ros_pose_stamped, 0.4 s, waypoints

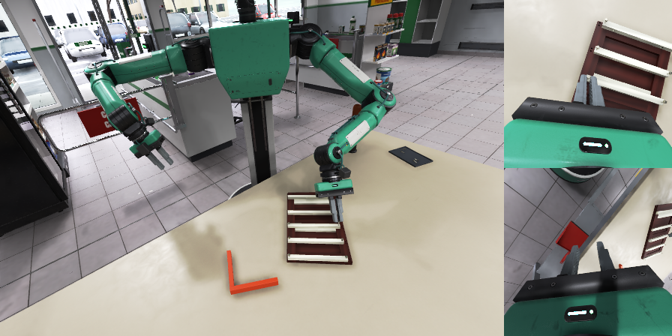R 483 -357 189, 0 41 -91, 0 91 41, 33. L 688 229 42, 60 4 -80, 2 -100 -3, 6. Base. Camera 1260 6 643, -84 -5 -55, 1 99 -11
right_pose: {position: {x: 0.4828, y: -0.3573, z: 0.1894}, orientation: {x: 0.002, y: 0.977, z: 0.211, w: 0.001}}
right_gripper: {position: 0.0325}
left_pose: {position: {x: 0.6877, y: 0.2291, z: 0.0421}, orientation: {x: -0.949, y: -0.008, z: -0.316, w: 0.016}}
left_gripper: {position: 0.0061}
base: {forward: 0.0000, left: 0.0000, turn_left: 0.000}

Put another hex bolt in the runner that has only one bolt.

right_pose: {position: {x: 0.4827, y: -0.3574, z: 0.1894}, orientation: {x: 0.002, y: 0.977, z: 0.211, w: 0.002}}
left_pose: {position: {x: 0.6879, y: 0.2294, z: 0.0382}, orientation: {x: -0.949, y: -0.008, z: -0.316, w: 0.016}}
left_gripper: {position: 0.0035}
